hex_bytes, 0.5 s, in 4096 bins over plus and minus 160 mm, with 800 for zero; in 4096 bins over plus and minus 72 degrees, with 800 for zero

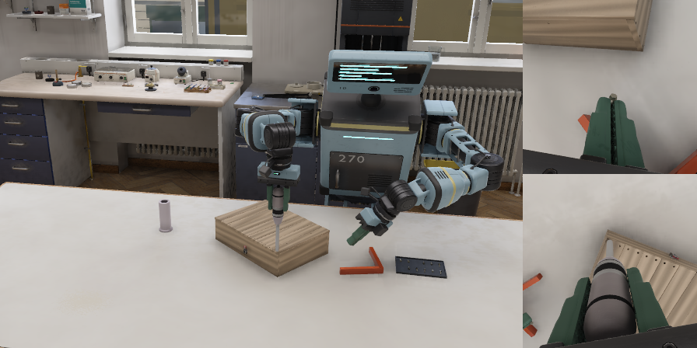R 53 653 1417, 0 100 -1, -97 0 25, 33. L 283 797 1480, -61 78 14, 68 43 59, 2. Base. Camera 1643, 0 37 93, 100 -1 0

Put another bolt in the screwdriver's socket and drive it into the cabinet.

800800800800800800FFFBB2464A648A79884E6FFF800800800
